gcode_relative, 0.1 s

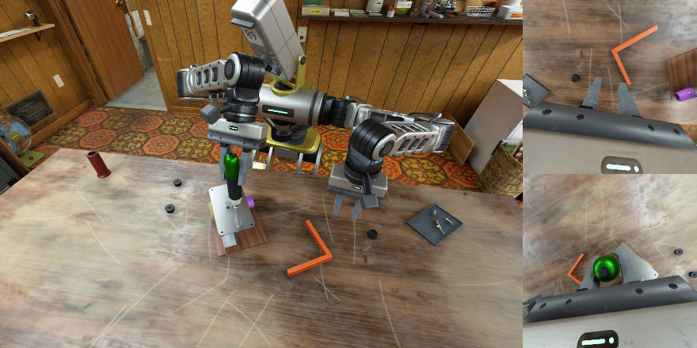R 541 29 280, 42 0 -91, 0 -100 0, 31. L 460 279 171, 0 0 -100, 0 -100 0, 30. Base. Camera 871 215 635, -69 -25 -68, -34 94 -1

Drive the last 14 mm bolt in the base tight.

T1 G91 G1 X0.9 Y-0.5 Z-3.0 A0.0 B0.0 C0.0 S0.3
